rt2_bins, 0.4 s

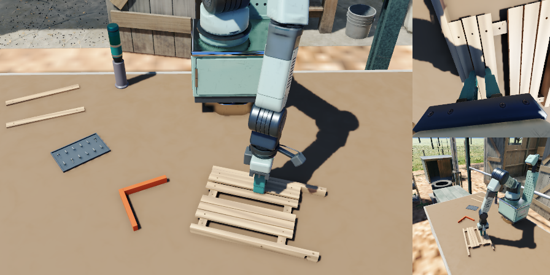R 424 53 37, 1 0 -100, 96 -29 1, 20. Camera 1209 -91 915, -74 0 -67, 1 100 0

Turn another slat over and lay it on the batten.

0 127 128 126 128 128 128 224
